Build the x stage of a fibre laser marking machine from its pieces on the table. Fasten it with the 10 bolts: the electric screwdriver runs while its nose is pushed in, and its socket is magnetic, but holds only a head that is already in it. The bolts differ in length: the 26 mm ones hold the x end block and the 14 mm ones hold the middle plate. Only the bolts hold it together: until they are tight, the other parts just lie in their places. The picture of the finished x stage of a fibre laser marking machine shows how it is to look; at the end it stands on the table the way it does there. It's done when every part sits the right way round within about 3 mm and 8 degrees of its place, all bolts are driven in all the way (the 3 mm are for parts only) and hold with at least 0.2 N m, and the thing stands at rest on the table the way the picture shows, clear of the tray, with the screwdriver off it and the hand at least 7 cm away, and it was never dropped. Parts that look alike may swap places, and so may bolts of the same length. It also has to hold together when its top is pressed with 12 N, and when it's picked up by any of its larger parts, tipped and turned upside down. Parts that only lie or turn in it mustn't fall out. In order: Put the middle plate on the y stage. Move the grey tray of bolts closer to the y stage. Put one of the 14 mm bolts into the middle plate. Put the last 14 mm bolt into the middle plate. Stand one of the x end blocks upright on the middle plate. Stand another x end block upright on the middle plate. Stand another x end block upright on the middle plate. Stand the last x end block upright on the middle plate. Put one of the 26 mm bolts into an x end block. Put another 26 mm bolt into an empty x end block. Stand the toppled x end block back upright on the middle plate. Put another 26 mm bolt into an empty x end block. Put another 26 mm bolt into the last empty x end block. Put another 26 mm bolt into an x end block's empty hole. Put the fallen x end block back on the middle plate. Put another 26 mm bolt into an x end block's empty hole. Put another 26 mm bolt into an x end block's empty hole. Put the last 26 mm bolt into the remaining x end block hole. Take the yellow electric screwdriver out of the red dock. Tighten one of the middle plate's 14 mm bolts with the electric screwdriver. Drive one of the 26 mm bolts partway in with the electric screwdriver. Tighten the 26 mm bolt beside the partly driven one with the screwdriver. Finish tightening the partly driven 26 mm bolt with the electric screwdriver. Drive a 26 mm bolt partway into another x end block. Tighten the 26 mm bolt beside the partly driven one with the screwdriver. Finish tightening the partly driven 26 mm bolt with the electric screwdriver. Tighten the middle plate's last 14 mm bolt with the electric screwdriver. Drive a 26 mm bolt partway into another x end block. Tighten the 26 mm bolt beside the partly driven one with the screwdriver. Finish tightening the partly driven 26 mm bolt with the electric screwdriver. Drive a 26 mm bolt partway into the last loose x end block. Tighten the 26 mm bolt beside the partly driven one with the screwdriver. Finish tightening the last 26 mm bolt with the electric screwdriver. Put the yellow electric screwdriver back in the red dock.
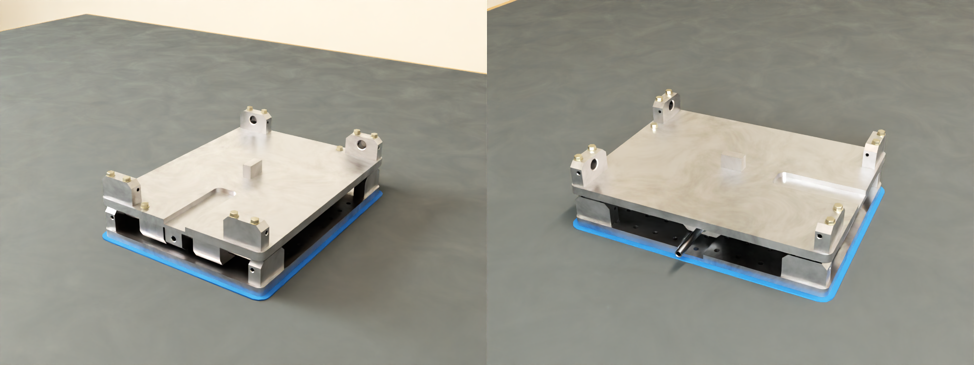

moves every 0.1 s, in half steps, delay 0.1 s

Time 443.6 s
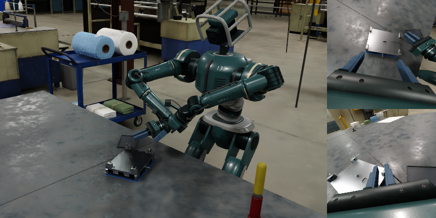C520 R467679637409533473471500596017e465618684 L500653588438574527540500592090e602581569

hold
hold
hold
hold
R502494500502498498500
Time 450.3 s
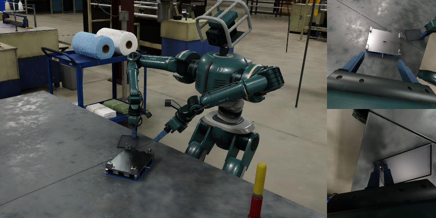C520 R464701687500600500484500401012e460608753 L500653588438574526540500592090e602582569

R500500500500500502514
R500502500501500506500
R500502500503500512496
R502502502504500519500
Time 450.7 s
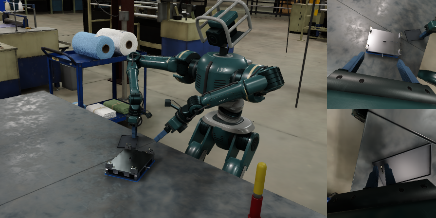C520 R464701687497600500484500401022e460608752 L500653588438574526540500592090e602582569

R502502502504500522500
R500502496502500522500
R500500498502500520500
R500498500502500516500
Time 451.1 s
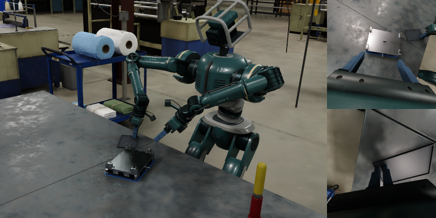C520 R464701687482598503484501401009e459609749 L500653588438574527540500592090e602582569

R500500500501500510500
hold
R500500500500500500491
hold
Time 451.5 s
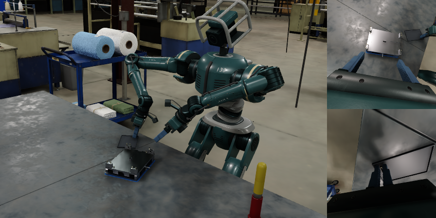C520 R464701687474596504484500401009e458610746 L500653588438574527540500592090e602582569

hold
hold
hold
R500502500
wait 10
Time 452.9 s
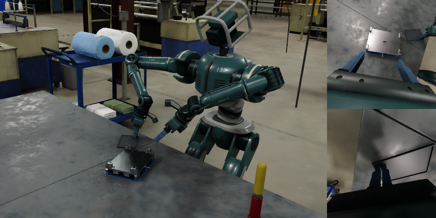C520 R464701687474596504484500401006e458610746 L500653588438574527540500592090e602582569

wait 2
R500496500
R500490498498504502500e503506508
R501478494496510504500
R503468490491518507500
R506460480483530512500
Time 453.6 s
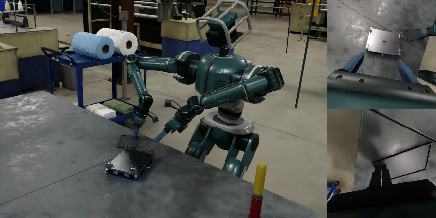C520 R464699687473596504481498402006e458610748 L500653588439574527540500592090e603583570

R509458473476540516500
R512460465472544515500
R516464457470546517500
R517468451466548517500
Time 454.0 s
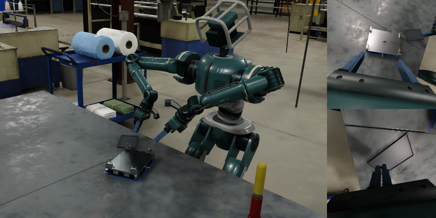C520 R466690681463593497456480412006e458610746 L500653588438574526540500592090e603583570

R519474450464548515500
R519478452463546512500
R519478452461544512500
R519478452459544510500e494518435
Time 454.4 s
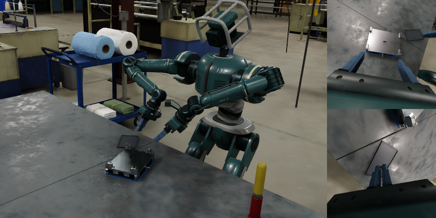C520 R470683671451586488434454441006e455613734 L500653588438574526540500592090e603583570

R521480452457544510500
R523482452457542508500
R523482450455540508500e507522426
R521484448453538507500e509500414
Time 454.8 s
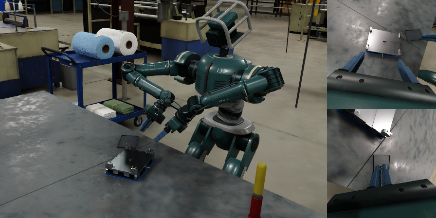C520 R475679661440577480425437482006e454619720 L500653588438574526540500592090e603583570

R524486446451536505500e513488407
R524488446451534503500e519486407
R524486446449534503500e525482410
R521490448448532501500e531484413
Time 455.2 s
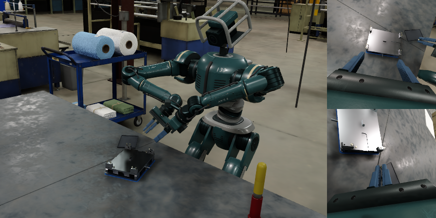C520 R481676649430566472429435527006e457617700 L500653588438574526540500592090e602582569

R523492448446530501500e534486417
R521494448446528499500e540488422
R521494448446526499500e544486426
R521502450446524497500e547494430
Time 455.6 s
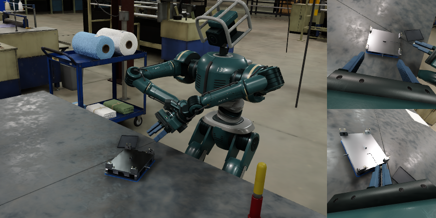C520 R486674638422552465439454565006e465614682 L500653588438574526540500592090e602582569

R521506454446522497500e551496437 Le498496500
R518518462450518497500e548506446
R515522471456512498500e542508458
R510528483470508497500e531516473
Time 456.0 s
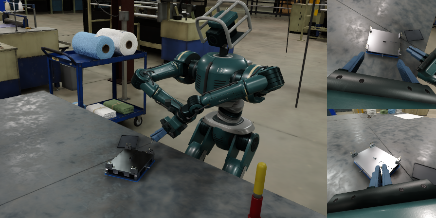C520 R490676628417538460451485586006e475614668 L500653588438574526540500592090e602582570

R505520490482504496500e520510484
R502514496492502497500e513502489
R500506500
R500504500
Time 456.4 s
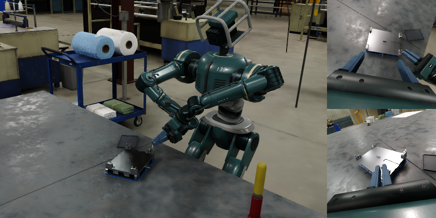C520 R491681625416533457455500589006e480616664 L500653588438574527540500592090e602581569

hold
hold
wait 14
R502502502
R502506504
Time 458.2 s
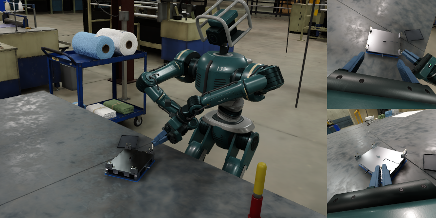C520 R491681625416533457455500589006e481616664 L500653588438574526540500592090e602581569

R502508504
R500506502
R500506500
R500506500
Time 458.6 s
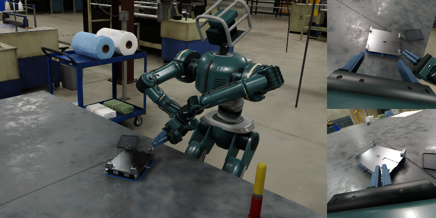C520 R492682626416533457455500589006e481617664 L500653588438574527540500592090e602581569

R500506500
R500504500
R500506500
R500508500
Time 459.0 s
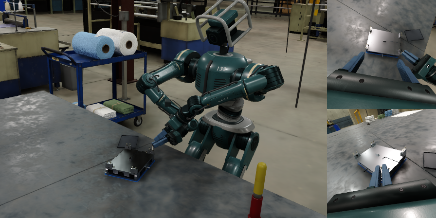C520 R492683626416533457455500589006e481618664 L500653588438574526540500592090e602581569

R500510500
R500510498
R500508498
hold
